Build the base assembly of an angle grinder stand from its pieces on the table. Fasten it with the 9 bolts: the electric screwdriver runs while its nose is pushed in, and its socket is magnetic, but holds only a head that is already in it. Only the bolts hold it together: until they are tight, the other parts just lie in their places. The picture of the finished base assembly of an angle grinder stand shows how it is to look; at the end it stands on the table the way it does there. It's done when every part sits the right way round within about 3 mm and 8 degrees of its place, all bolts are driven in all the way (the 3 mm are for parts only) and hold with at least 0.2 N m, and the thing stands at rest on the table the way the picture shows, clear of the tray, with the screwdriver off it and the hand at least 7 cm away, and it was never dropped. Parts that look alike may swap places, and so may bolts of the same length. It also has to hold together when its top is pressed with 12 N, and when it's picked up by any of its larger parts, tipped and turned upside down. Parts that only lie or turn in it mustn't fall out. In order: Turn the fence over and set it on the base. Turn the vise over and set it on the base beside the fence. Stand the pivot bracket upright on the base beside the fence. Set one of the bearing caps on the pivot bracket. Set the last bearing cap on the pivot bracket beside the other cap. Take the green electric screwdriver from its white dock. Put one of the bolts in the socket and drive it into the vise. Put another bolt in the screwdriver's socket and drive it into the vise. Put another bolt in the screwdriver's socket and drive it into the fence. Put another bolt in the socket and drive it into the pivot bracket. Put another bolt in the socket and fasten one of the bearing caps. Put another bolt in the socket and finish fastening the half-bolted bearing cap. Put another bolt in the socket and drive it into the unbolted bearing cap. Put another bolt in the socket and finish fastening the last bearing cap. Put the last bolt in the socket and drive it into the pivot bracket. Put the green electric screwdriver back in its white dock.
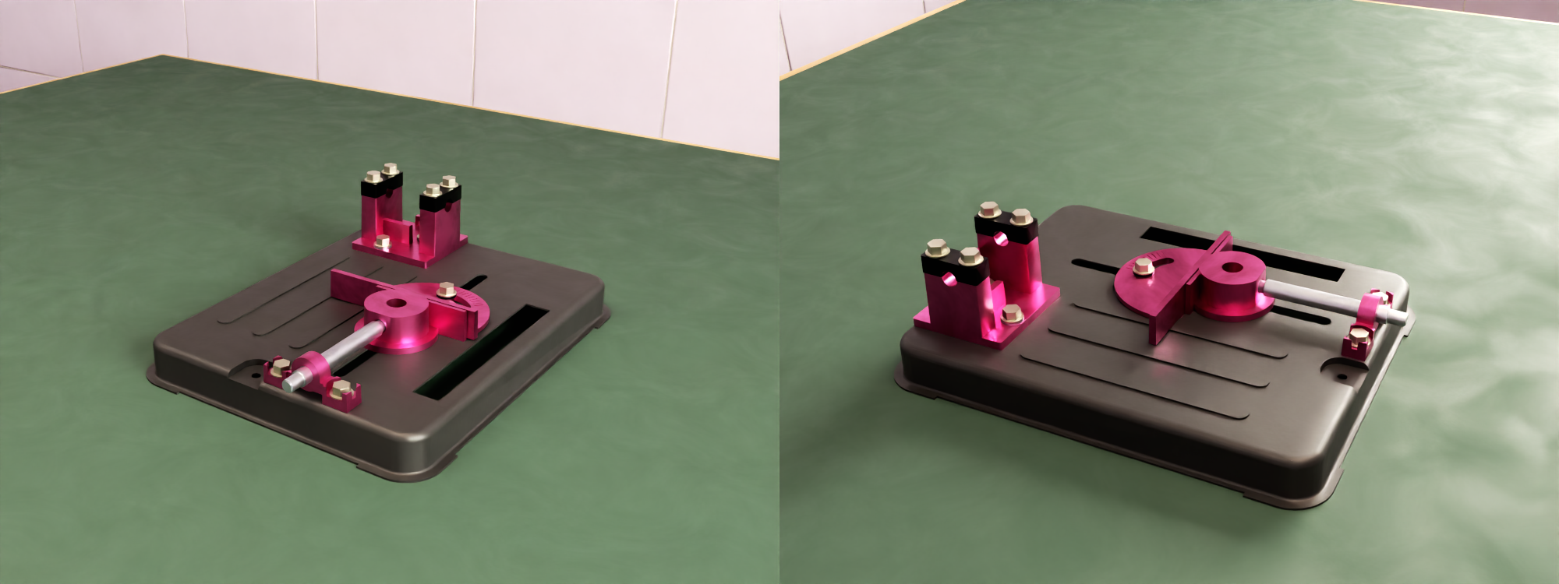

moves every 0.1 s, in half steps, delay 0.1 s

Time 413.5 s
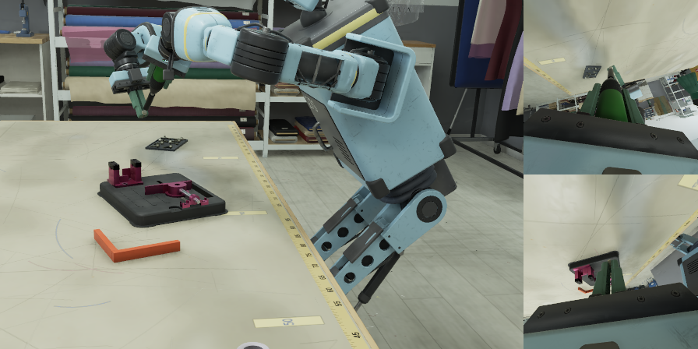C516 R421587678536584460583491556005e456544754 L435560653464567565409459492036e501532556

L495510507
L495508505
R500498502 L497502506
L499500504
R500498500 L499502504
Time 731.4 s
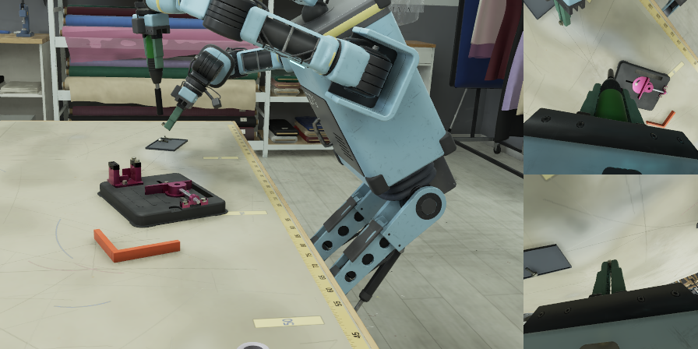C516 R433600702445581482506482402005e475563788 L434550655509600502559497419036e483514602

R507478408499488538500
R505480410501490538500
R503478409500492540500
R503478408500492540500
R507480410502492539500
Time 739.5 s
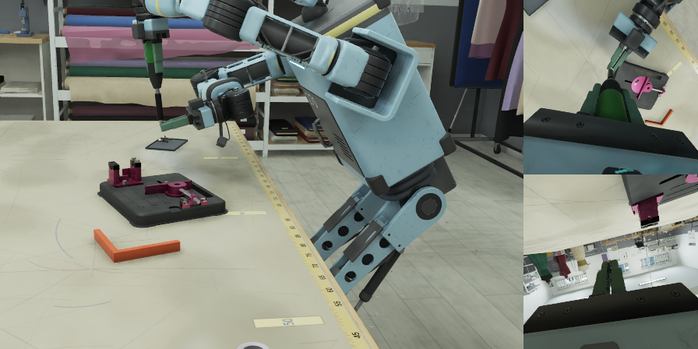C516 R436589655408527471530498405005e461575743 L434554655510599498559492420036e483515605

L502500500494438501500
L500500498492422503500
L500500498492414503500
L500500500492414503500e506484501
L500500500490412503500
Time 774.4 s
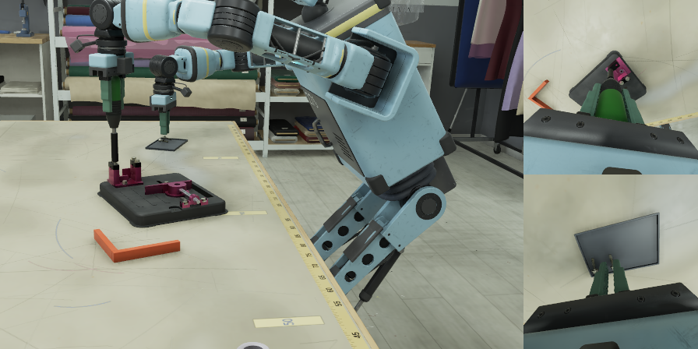C516 R424616755502600500482500402011e485556800 L415572614500600500538500593036e487518583

L500500500
L500500500
hold
L502502500
L502500500
L502500502
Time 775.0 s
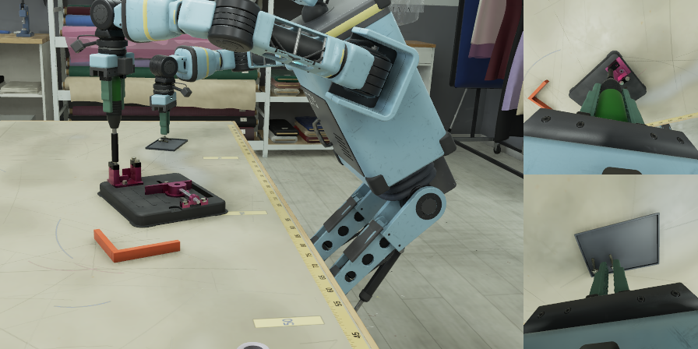C516 R424616755502600500482500402011e485556800 L416572614500600499538501593036e487518583

hold
L500500502
L498500502
L498500500
hold
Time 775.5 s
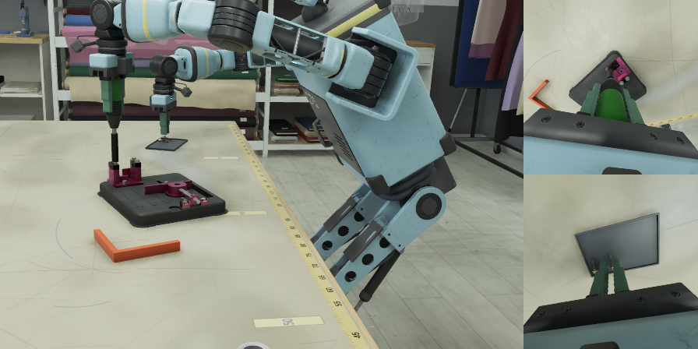C516 R424616755502600500482500402011e485556800 L415572614500600499538501593036e487518584

L500498498
L500500498
L500504500
hold
L500498500
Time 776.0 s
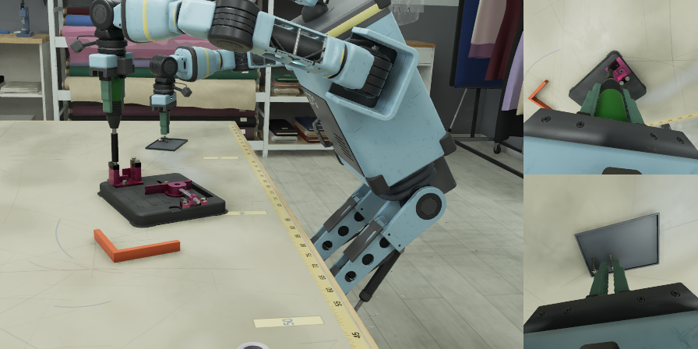C516 R424616755501600500482500402011e485556800 L416572614500600500538500593036e487519583

hold
hold
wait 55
L500500500
L502504500
L502510500
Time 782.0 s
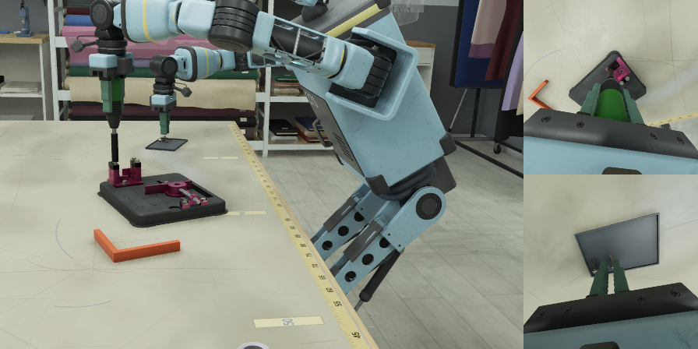C516 R424616755502600500482500402011e485556800 L416572614500600500538500593036e487518583

L500516500
L500518500
L500516500
L500518498
hold
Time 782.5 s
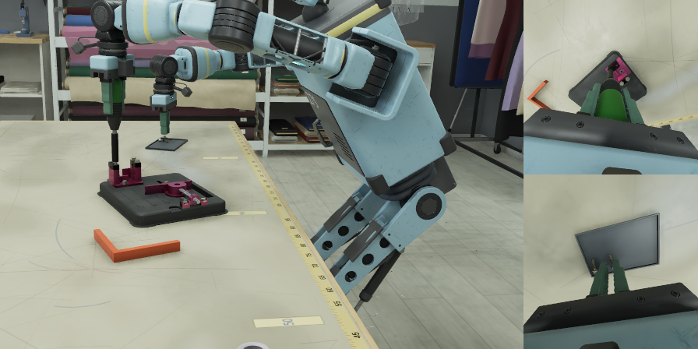C516 R424616755501600500482500402011e485556800 L416573614500600499537501593036e487519583

hold
hold
hold
L498520500
hold
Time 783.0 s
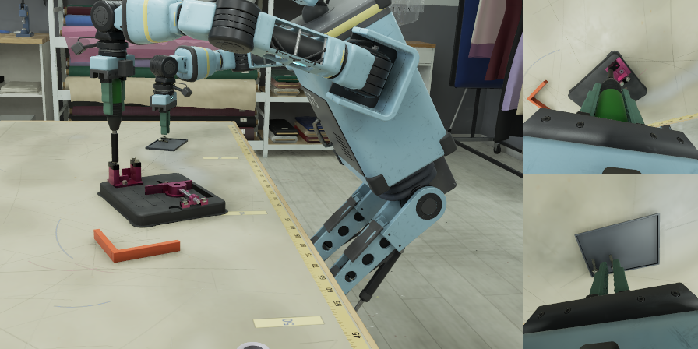C516 R424616755501600500482500402011e485556800 L416573614500600500537500593036e487519583

hold
L500520500
hold
hold
L500520498
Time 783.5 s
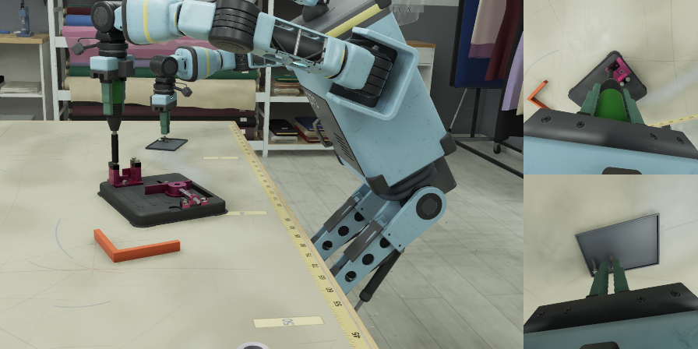C516 R424616755501600500482500402011e485556800 L416573614500600499537501593036e487519583

L502520498
hold
hold
L500520500
hold
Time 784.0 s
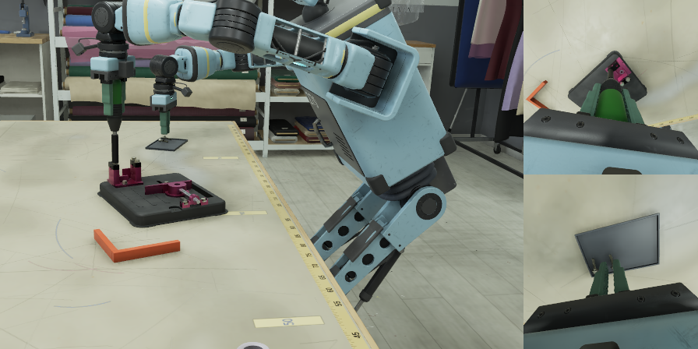C516 R424616755501600500482500402011e485556800 L416574614499600500537501593036e487519582

hold
hold
L500520500
L500520500
L498520500
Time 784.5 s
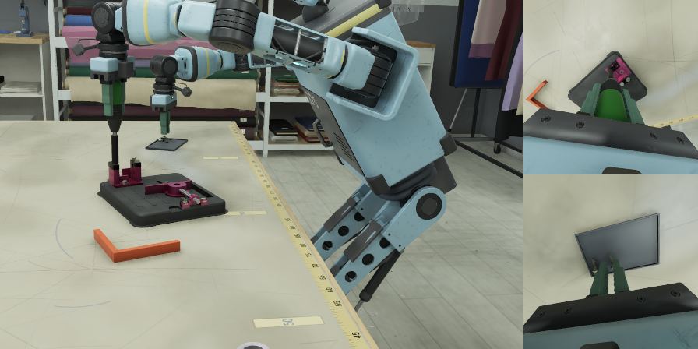C516 R424616755501600500482500402011e485556800 L416574614499600499537501593036e487519582

L498522500
hold
L500520500
hold
L500520500
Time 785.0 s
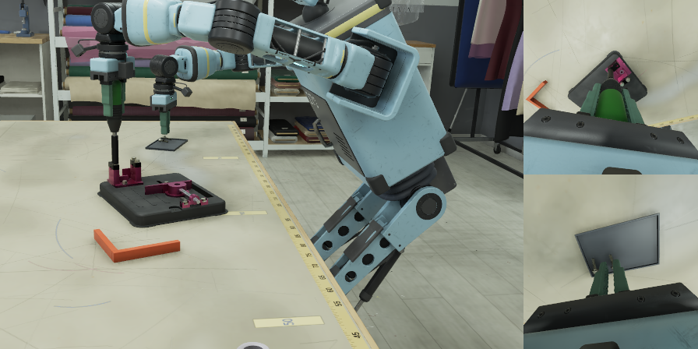C516 R424616755501600500482500402011e485556800 L416574614500600499537501593036e486520583

hold
hold
hold
hold
hold
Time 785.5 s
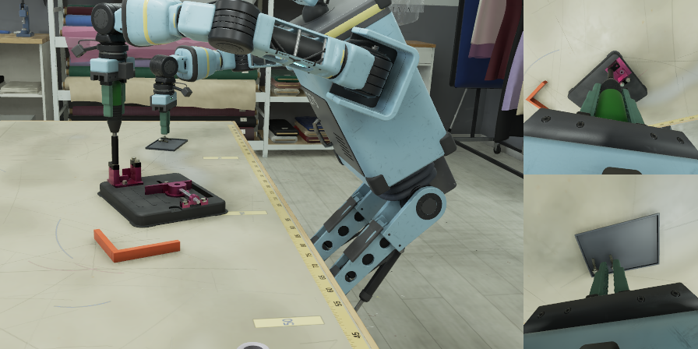C516 R424616755501600500482500402011e485556800 L416574614500600499537501593036e486520583

hold
hold
hold
hold
hold
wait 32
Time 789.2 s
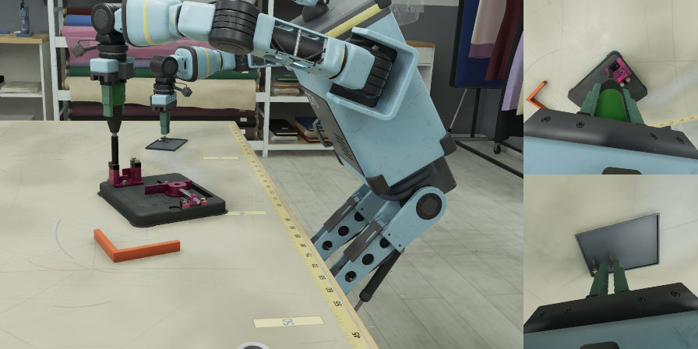C516 R424616755501600500482500402011e485556800 L416574614500600499537501593036e487520583

hold
hold
R498504500500498500500
R498510500500496500500 L498514500
R498518500500494500500 L498506502
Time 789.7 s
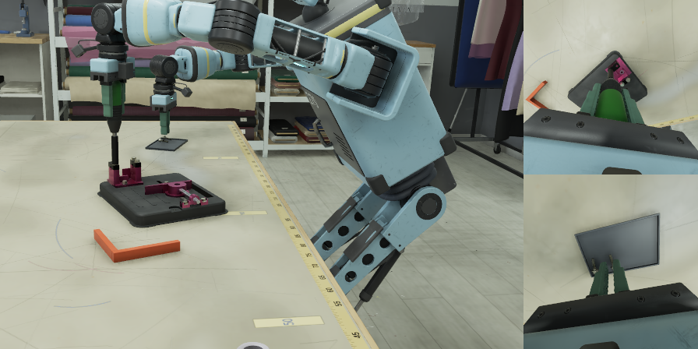C516 R424617755501600500483500401011e485557800 L416574614500600499537501593036e487520583

R496526499500490500500 L498496502
R496526499500490500500 L500482502
R498522500500492500500 L502468502
R500514500 L505450509504500499500
L515446522507500497500
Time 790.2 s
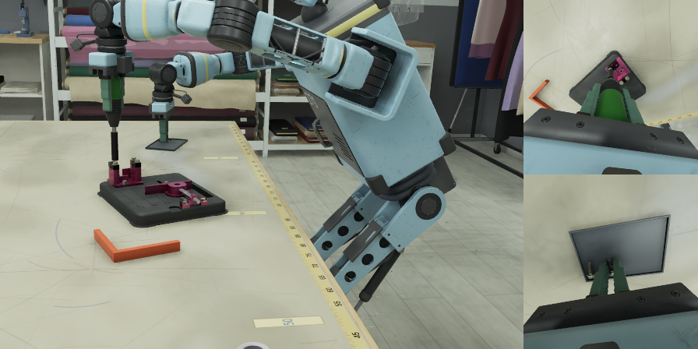C516 R423623755502600500491500400011e485559799 L416569614500600500538500593036e487518584

R502502500500500500503 L525452540511500494500
L538458562520500489500
R500502500500500500486 L545466577524500485500
L548466588526500486500
L548468590529500484500
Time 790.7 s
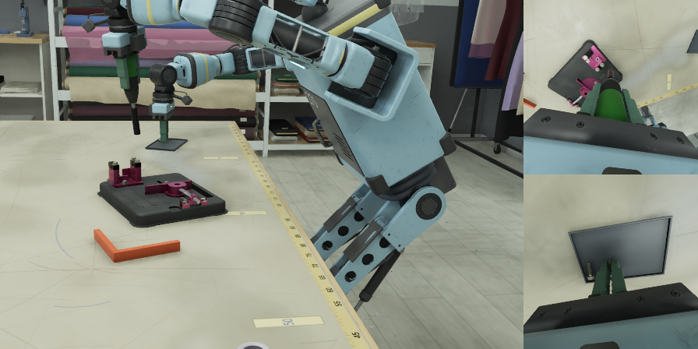C516 R423623755501600500491500400005e485559799 L424558630509598516537482591036e487514585

L545474583527500484500e497500508
R500498500 L538486572522500487500
R502496500 L530502559515500492500
R503488492500500502500 L520514541509500493500
R505476480497496506500 L511516524
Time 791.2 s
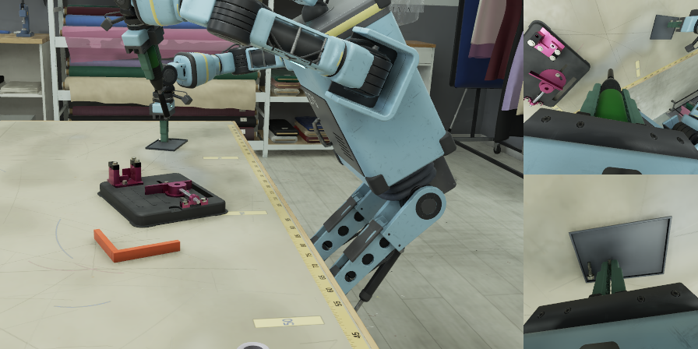C516 R423622755501600500491500400005e485559799 L435555649520592534534461586036e487515586

R507470463496492512500 L505512509
R513466441495488520500 L502506502502500500500
R518466420494484527500 L500500500
R522470406493480531500
R522472400495478534500
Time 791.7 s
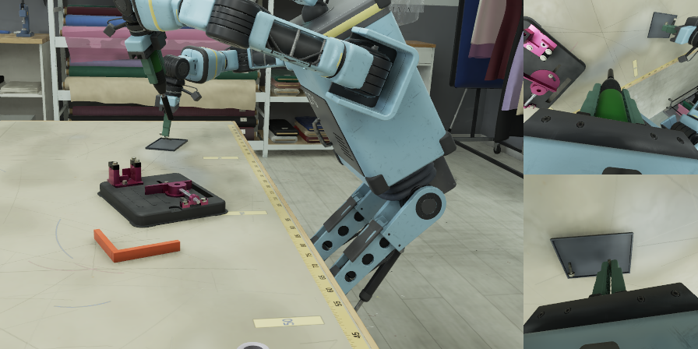C516 R427614739484599495502496400005e486557800 L436557652521591536533459585036e486517586

R522474402495480534500e482506485
R522476402497480534500
R518474402497480534500
R517472399499480536500
R517472397501482536500
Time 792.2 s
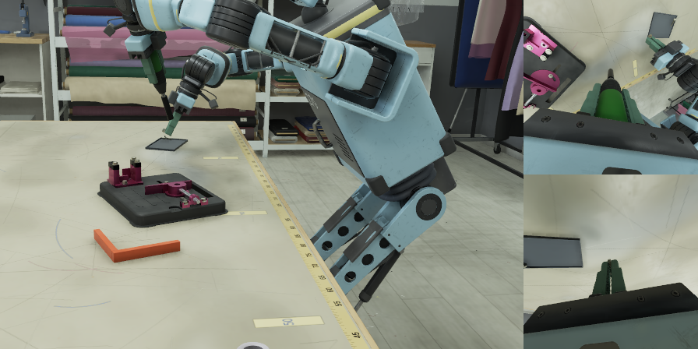C516 R432607713455588487522497403005e481560795 L436557652521591536533459585036e486517586

R519472398503482537500
R521472400503484537500
R521472400503484537500
R519472400505486537500
R518472404505488537500
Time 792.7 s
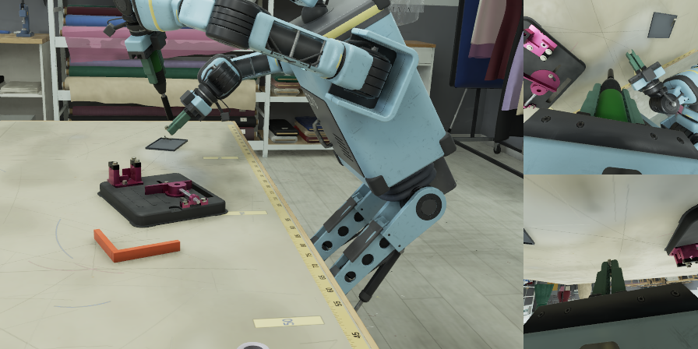C516 R437599685430568479537510408005e468568775 L436557652521591536533459585036e486517586

R520472414505488535500e467504404
R520474432506490527500
R515480450503494519500
R509490469502496512500
R504496488
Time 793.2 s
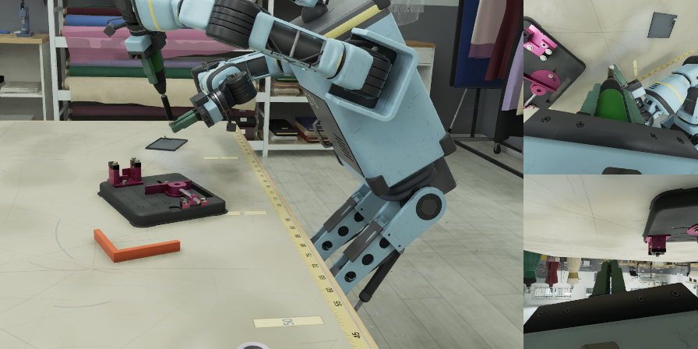C516 R442593665416549475540524411005e460569752 L436557652521591536533459585036e486517586

R500498498
hold
hold
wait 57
L500502502
L497510504
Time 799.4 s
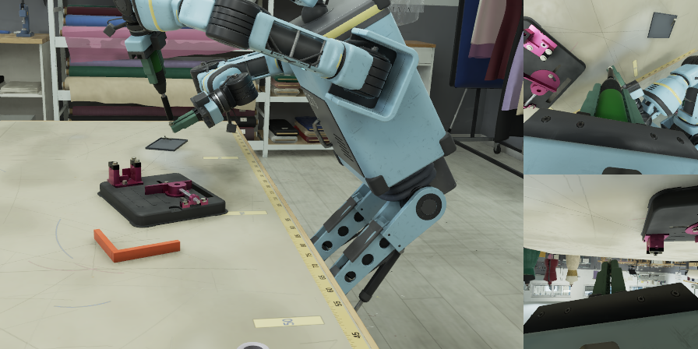C516 R442592665416548475540525412005e459569750 L436557652521591536533459585036e486517586

L497512504
L500508502
L502504500
L502502500
L500502500501510504500
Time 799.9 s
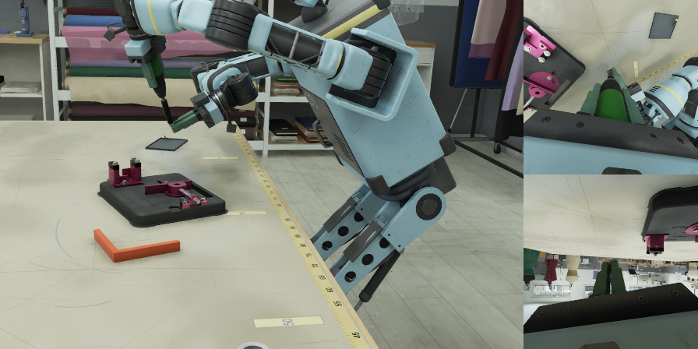C516 R442592665416548475540525412005e459569750 L435560652521591536533459585036e486519586

L500500500507524509500
L500500500512544518500e498506498
L500500498516566527500
L500498500518578531500
L500498500518578531500
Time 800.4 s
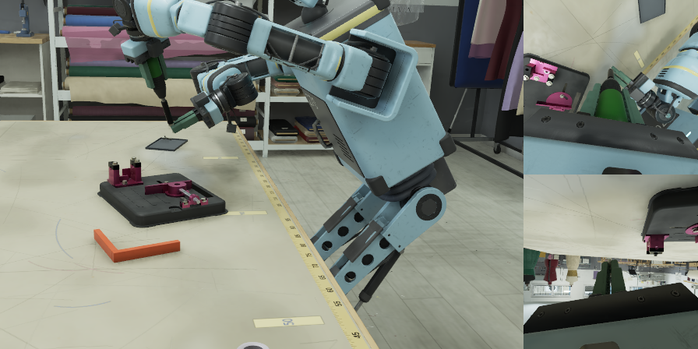C516 R442592665416548475540525412005e459570750 L435560652521591536569460560036e485521586

L500500500518578531500
L500500500520580531500
L498500500520580531500e496512501
L498500500518580531500
L498500502518580531500
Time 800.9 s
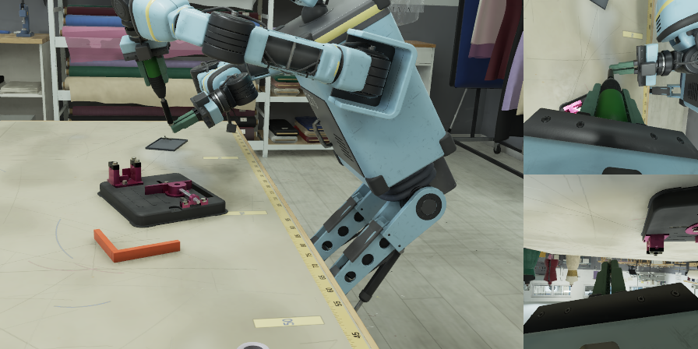C516 R442592665416548475540525412005e459569750 L435560652521591537598482488036e484525586

R502500500 L500500502518578531500
L500500500519580533500
L500500500519578533500
L500502500513556522500
L500502502505524511500
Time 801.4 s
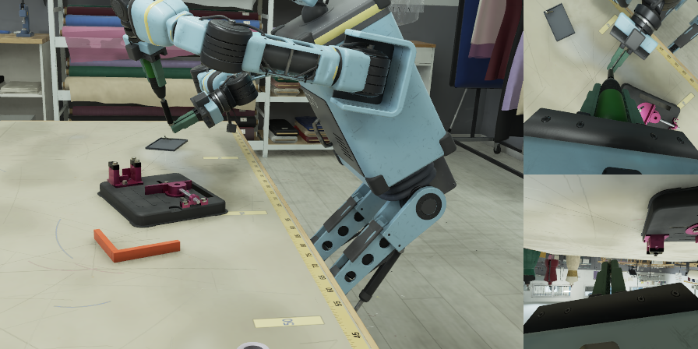C516 R442592665416549475540525412005e459569750 L435560652522590537565515425036e483530586

L500502502
hold
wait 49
L498498500
L498494498
L498494498
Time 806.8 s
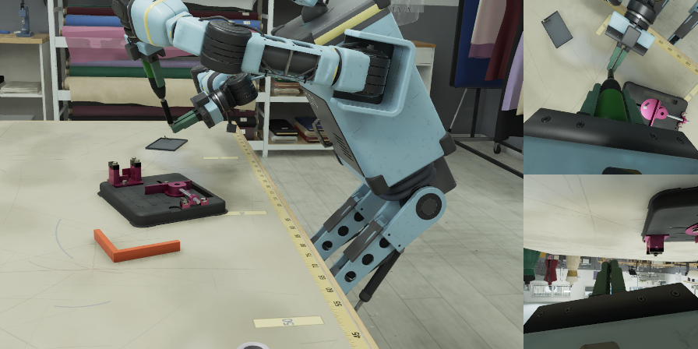C516 R442592665416548475540525412005e459569750 L435560652522590537560517422036e482530587

hold
hold
L502500500500498500500
L502500500497486495500
L502500500494472489500
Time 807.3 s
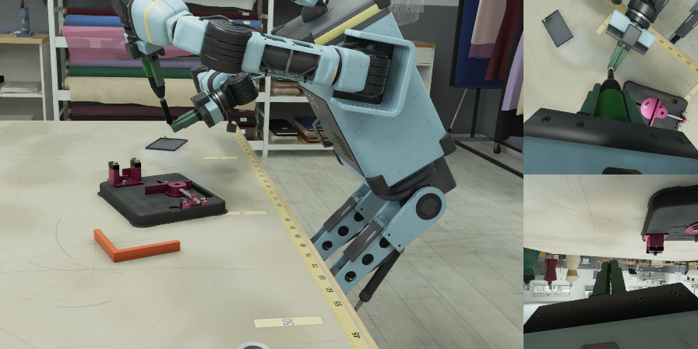C516 R442592665416548475540525412005e459569750 L435560652521591536561517423036e483530587

L502498500489450480500e505486497
L502498500486432474500
L502498500482424469500
L502498500482420469500
L500498500482420469500
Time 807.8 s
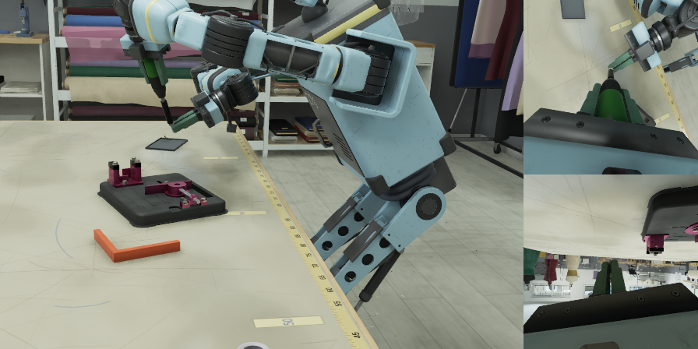C516 R442592665416548475540525412005e459569750 L435560652521591536592494461036e483527586

L500498500482420469500
L500500502482420469500e506478501
L500500502482420469500
L500498500482422471500
L500496502480420471500
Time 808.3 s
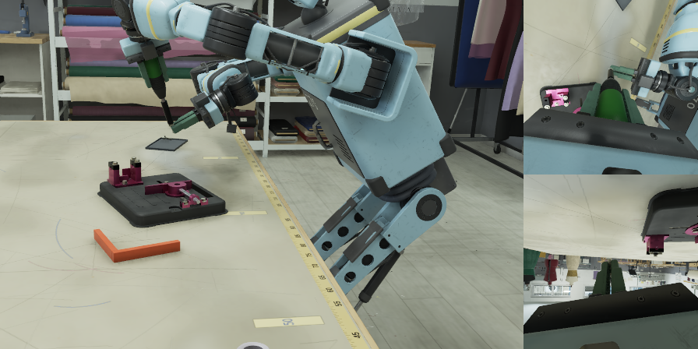C516 R442593665416549475540525412005e459570750 L435560652521591537586465536036e485523586

L502500502480418469500
L502500502482422471500
L502500500490452482500
L502500502497482493500
hold
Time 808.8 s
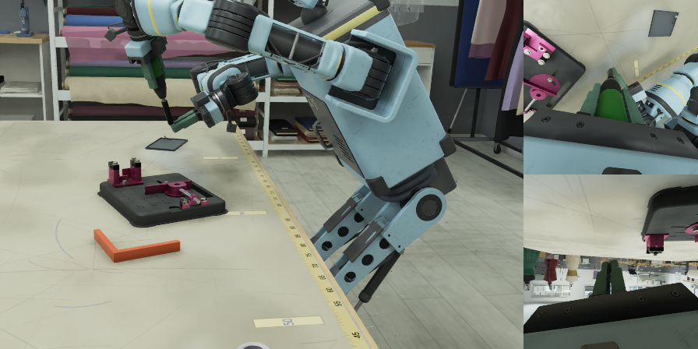C516 R442592665416548475540525412005e459570750 L436560653521591536534459584036e486519586

hold
hold
hold
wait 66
R500502500500500500515
R500502500500500500506
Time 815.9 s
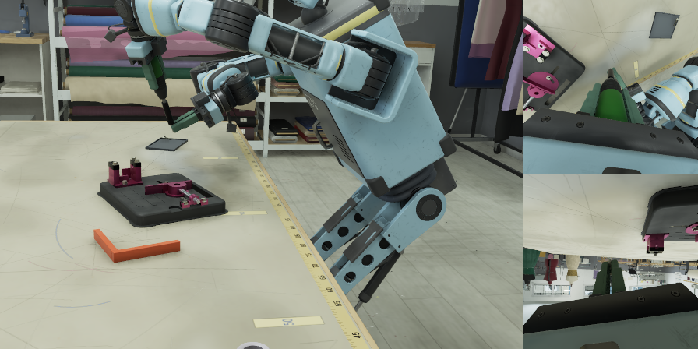C516 R442592665416548475540525412005e459570750 L436561653521591536533459585036e486519586

hold
hold
hold
R506496503
R515492506
R522486515499502496500 L499498496
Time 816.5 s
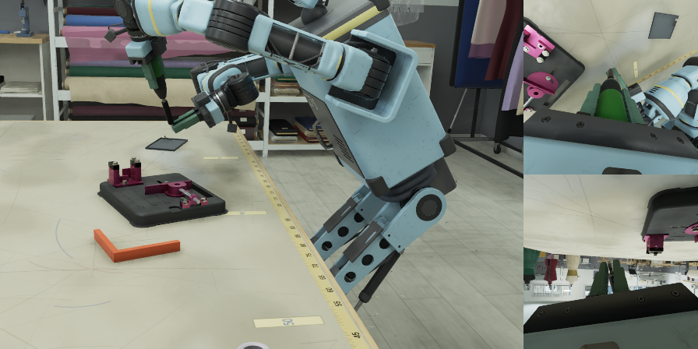C516 R443592665416548475540525412011e459570750 L436560653521591536533459585036e486519586

R523486525499502492500 L495496491498500502500
R514494544498506486500 L485494480493500503500
R503502565495512479500 L473492466489500506500
R488514585494516471500 L457494445482500512500
R476522596495518465500 L447496430476500515500
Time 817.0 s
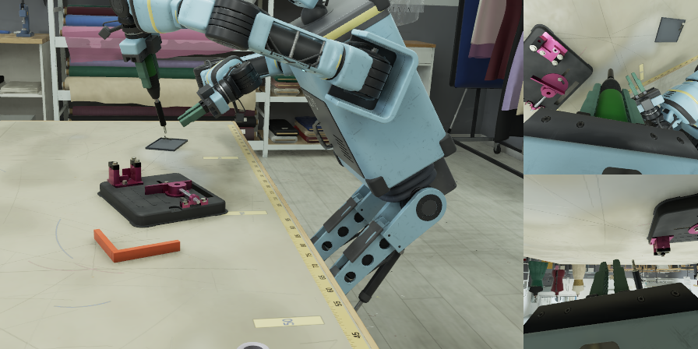C516 R446590677422558479537517409011e461569758 L431560647517594531534465587036e486518587

R473526601493518463500 L441498419471500516500
R472524599495520463500 L442496415471500516500
R472522599497522463500 L449500420474500514500
R474522599497524465500 L458504429478500513500
R476520600499524465500 L469514449484500510500
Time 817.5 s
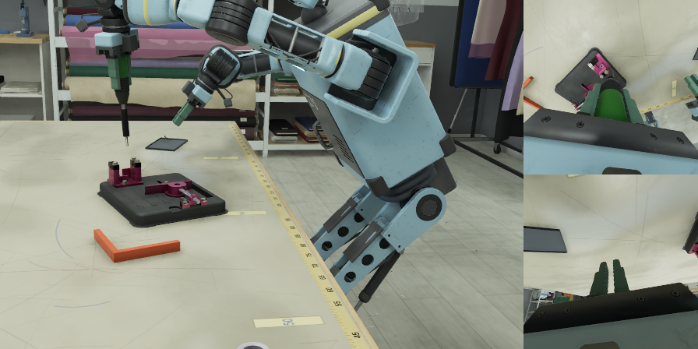C516 R439597704443581489522502402011e473566784 L417560625504600506538493592036e485516591

R478518598499524465500 L480520469491500507500
R478518600501526466500 L490522484495500503500
R477518602503526468500 L497516495
R476518598505526468500 L500508500
R476518600507528469500
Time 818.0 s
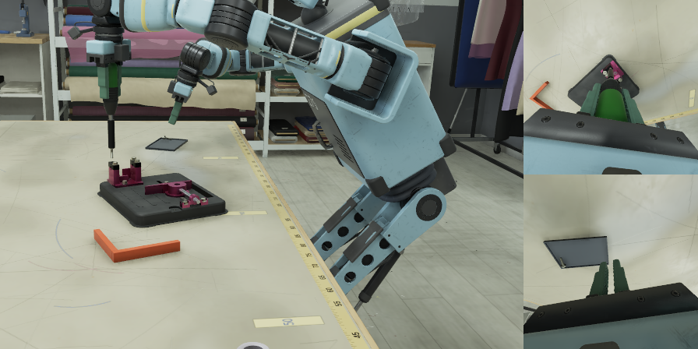C516 R432602732470595500498499400011e484560799 L413565619499600500538500593036e485518591

R476516600509528469500e509486509
R475516602509526469500
R475522591508524473500
R477530575509522479500
R486534553508514485500
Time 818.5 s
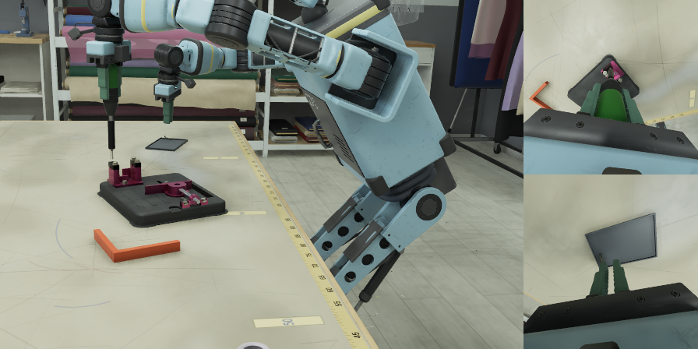C516 R425608757499599510475509404011e486558801 L413565619499600500538500593036e485518590

R495534532505508491500
R500528514
R501522504
R502512502
hold
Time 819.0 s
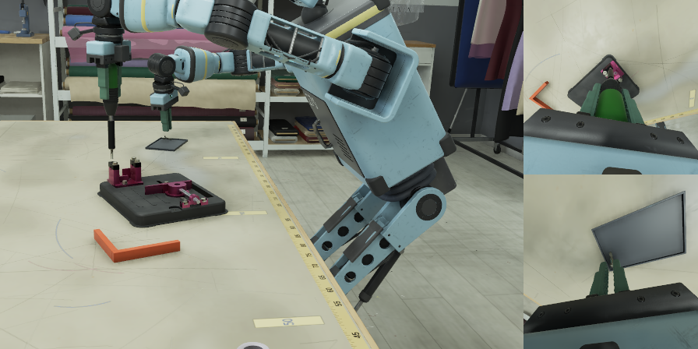C516 R424615764506599513470514406011e485560799 L413565619499600500538500593036e485518590

hold
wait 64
L502500498
L502504498
L502508498
L502510500
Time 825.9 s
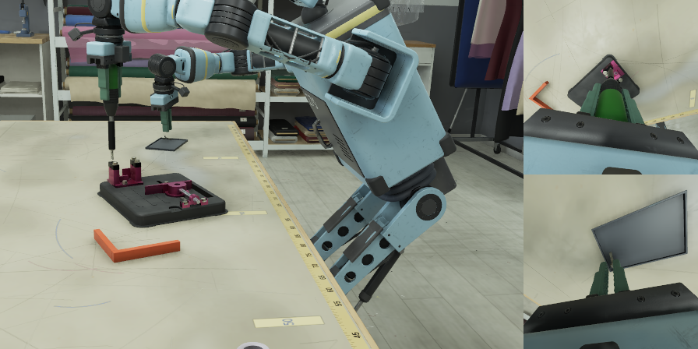C516 R424615764506599513470514406011e486560800 L413566619499600500538500593036e485518590

L500506500
L500502500
L500498500
hold
hold
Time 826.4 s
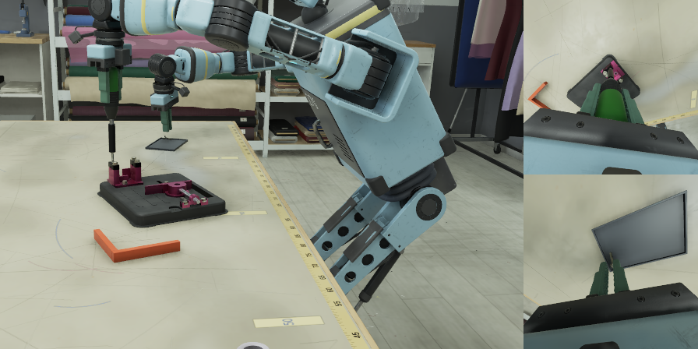C516 R424615764506599513470514406011e486560800 L413567619499600500538500593036e485518589

hold
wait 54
L500496500
L500494500
L502496500
hold
